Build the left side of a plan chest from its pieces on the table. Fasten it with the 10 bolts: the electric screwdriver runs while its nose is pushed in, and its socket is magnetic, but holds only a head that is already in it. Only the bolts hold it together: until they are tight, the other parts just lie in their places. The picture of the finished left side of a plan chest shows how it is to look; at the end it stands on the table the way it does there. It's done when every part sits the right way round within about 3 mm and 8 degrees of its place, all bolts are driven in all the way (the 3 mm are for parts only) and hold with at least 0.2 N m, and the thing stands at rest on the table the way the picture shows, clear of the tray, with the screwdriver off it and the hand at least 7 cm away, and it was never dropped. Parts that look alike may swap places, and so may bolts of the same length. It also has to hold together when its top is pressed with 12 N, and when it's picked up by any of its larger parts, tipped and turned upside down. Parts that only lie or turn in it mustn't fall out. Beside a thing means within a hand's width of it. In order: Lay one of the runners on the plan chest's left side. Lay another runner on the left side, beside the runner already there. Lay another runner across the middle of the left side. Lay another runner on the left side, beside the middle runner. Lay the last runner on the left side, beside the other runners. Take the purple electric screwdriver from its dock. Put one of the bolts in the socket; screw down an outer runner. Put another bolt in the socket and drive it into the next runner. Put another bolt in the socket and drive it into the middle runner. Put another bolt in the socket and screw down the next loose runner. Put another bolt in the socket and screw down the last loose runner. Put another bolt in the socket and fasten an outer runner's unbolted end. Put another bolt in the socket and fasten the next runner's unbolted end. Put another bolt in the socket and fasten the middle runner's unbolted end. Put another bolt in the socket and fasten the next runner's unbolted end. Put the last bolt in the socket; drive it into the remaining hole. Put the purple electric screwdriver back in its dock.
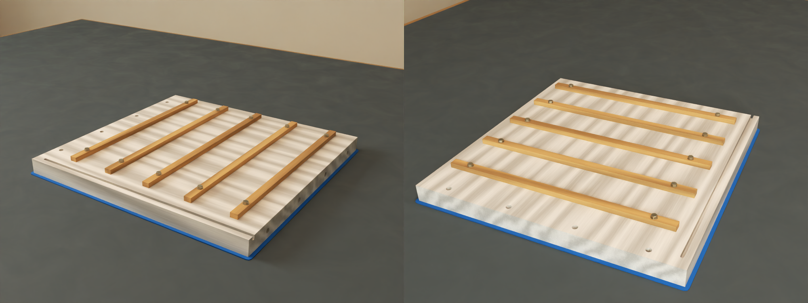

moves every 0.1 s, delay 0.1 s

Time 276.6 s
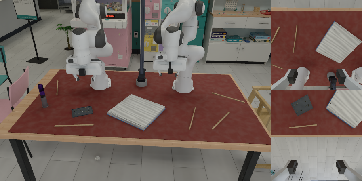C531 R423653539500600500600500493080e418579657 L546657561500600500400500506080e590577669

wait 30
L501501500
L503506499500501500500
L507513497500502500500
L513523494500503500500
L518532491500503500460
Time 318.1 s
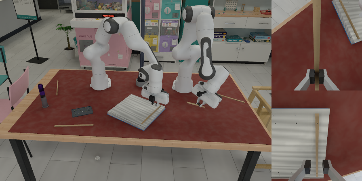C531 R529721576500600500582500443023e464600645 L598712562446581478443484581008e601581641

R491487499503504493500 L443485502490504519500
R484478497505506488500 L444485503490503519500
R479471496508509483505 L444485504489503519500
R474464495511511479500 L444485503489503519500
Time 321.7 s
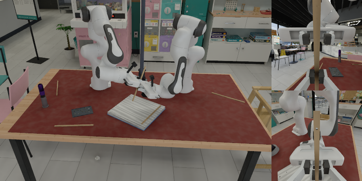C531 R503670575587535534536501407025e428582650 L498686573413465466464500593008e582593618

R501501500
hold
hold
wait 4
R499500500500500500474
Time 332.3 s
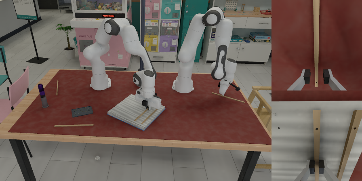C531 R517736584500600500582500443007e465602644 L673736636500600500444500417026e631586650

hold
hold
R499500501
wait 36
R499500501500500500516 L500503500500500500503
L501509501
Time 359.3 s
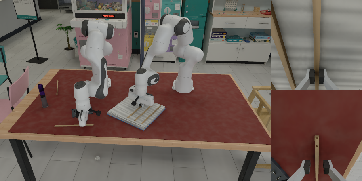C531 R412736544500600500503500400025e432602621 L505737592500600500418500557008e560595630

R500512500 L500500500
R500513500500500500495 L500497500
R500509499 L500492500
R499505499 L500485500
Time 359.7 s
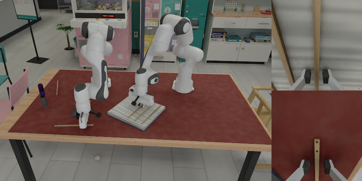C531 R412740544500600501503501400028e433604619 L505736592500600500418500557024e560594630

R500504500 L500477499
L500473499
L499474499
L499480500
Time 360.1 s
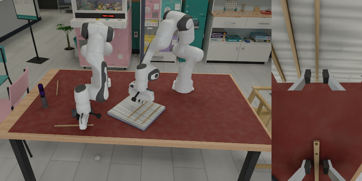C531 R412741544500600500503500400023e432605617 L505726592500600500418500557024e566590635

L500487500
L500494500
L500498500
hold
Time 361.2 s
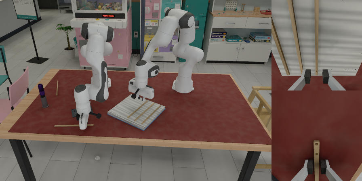C531 R412741544500600500503500400008e432605617 L505722592500600500418500557024e569587638

hold
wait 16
R500496500
R500490500
R501480500
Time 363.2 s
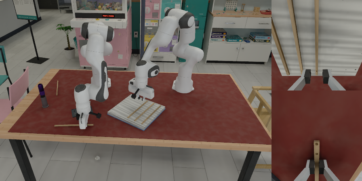C531 R412740544500600500503500400008e432605618 L505722592500600500418500557024e569587638

R503470501499500499500
R508462503497502495500 L500498499501502501500
R516458507496503491500 L501495497502505504500
R526459510493505485500 L502491494503509508500
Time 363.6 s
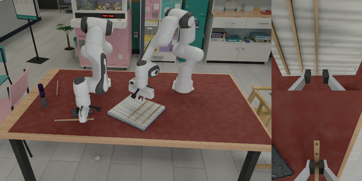C531 R415727545505600497501497400008e431597625 L505721592499600501419499558024e569587638

R535462512491506479500 L504487491505514512500
R538468514490506477500 L505484489505518514505
R537472513491506478500 L506482487504519516500
R535475513493506479500 L506482488504519517500
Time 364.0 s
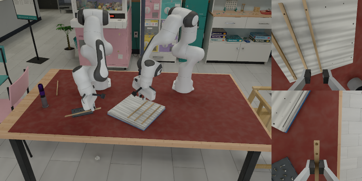C531 R429712551532593482490484402008e424586640 L507715588482598509436481574027e575585638

R535475512493505478500 L507481486503519518497
R536473513493504477500 L507480485502520519500
R538471514493505475500 L507477484501521522500
R541467514492505472500 L507476483500521524500
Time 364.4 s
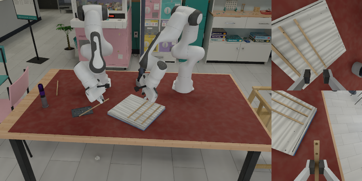C531 R444700556557576468476478405008e421581651 L510707582460589521468465588026e581583640

R543466515492504471500 L507474481498521526500
R543466516492503470500 L508474482496521528500
R544467517493503470500 L509474482495519529500
R544466517493502470500 L510474482494517530500
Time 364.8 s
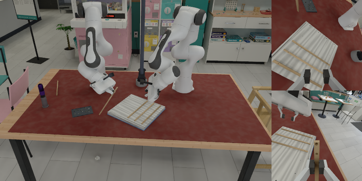C531 R462686563579543456461481410008e419578662 L513696574437570534512466593026e586582638

R544466518493501470500 L509475482493515530500
R542465519492501469500 L507477484493513528500
R541465519492500470500 L502482488493510525500
R539466517493499472500 L496489495495507519500
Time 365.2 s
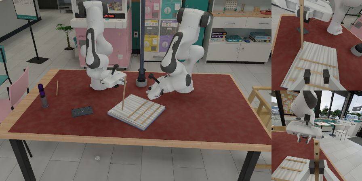C531 R480672571587501451452491413008e419578667 L515686567421545542542489590026e590585631

R535471515494498475500 L490496501497505513500
R528478512495498479500 L486502506
R518486508496499486500 L486505508500501502500
R508493504498500493500 L488504508
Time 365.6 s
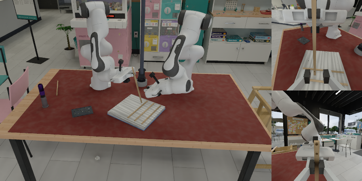C531 R494661577583469454452500412008e423578664 L511684568418534545548500588026e591587626

L493503505
L497502502
hold
hold
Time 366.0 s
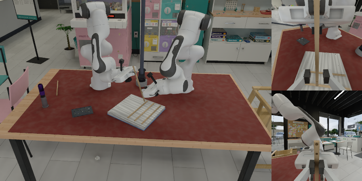C531 R495660577582466454452500412008e424578663 L508685570417534545548500588026e590587626

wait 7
L495503503
L489506507501500500500
L488506508
L492503504500500500500
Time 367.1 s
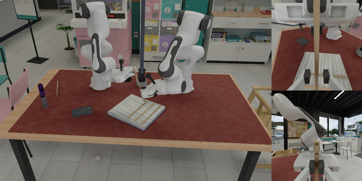C531 R495660577582466454452500412008e424578663 L505687572418533546548499587026e590588625

L495501502
L497501502
hold
hold
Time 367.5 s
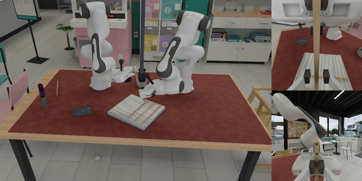C531 R495660577582466454452500412008e424578663 L503688573418533546548500587026e589588625

hold
L500500500
hold
L500500500500500500474
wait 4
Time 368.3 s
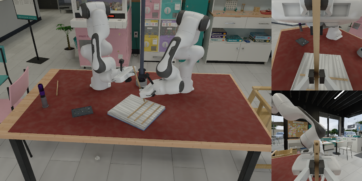C531 R495660577582466454452501412008e424578663 L503688573418534546548500587008e589588625

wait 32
R500500500500500500518
hold
hold
hold
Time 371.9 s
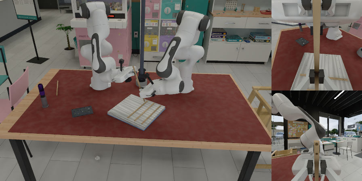C531 R495660577582466454452501412022e424578663 L503688573418534546548500587008e589588625

R499500500
R495502503
R488504507 L499500500500500499500
R478508511500500501500 L498503502501499496500
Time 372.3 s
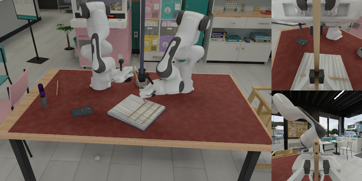C531 R494660578582466454452500412026e424578663 L503688573418534546548500587008e589588625

R468510511501500503500 L497506505503497492500
R458512508504500507500 L496511509505495485500
R453510504507499512500 L495516512506492479500
R450507496510499518500 L494520515507489475500
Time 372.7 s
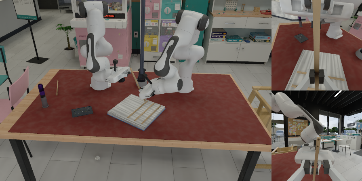C531 R481664582584471453451500413026e419577668 L502690574420541544544490589008e587587627

R448505490512500523500e482501547 L494523517507487472500
R445505487513500526500 L494524518506485470500
R443505487514500527500 L494524518505483470500
R443503489514501527500 L493524518504481472500
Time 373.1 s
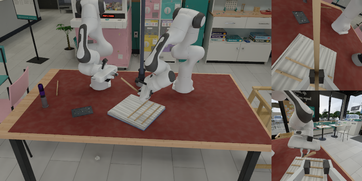C531 R459667580588505453453501412026e412577685 L500700581434566537517466592008e583585633

R443502492514501527500 L493524518502480473500
R443501495514501527500 L493523517501479474500
R444501498514501527500 L494521516499478475500e480503508
R446501500513501526500 L494521516498478477500e477503511
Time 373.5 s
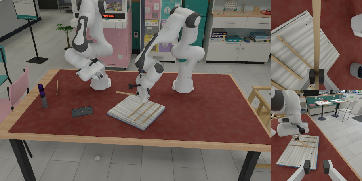C531 R435668577578546459453501412026e413579695 L497710588456587524474462589008e577585636

R447502502512501526500 L494520516497479479500e475504512
R447503505513500526500 L495521515496479480500e473506513
R447502507514500526500 L495522515494479481500e470508516
R445501511514501527500 L495524514493481483500
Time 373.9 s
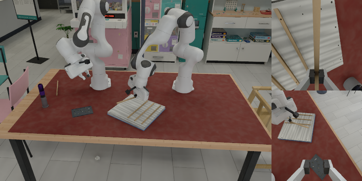C531 R413669578555578470452501412026e418579696 L495718595480597511437479575008e566587641

R443500514514501528500 L496525511493484487500
R446500515514500527500 L498524508495489492500
R453500514513500524500 L499522505498495496500
R464500511511500519500 L500517502499498498500
